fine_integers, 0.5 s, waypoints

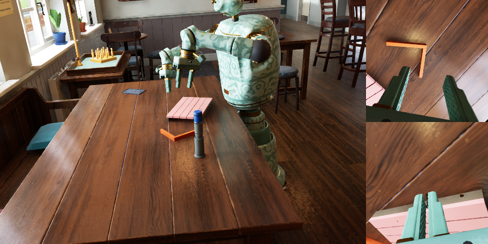R 449 -182 94, 11 33 -94, -73 -61 -30, 6. L 514 321 271, 21 0 -98, 96 17 21, 47. Base. Camera 936 1638 683, -27 -88 -39, -95 32 -6
44866,-18240,9410,-25415,11400,560,596,51378,32061,27070,19094,22759,2071,4682,0,0,0

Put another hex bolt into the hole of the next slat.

39306,457,8324,-22778,13930,6980,0,51374,32060,27069,19091,22752,2062,4682,-1,-24,2
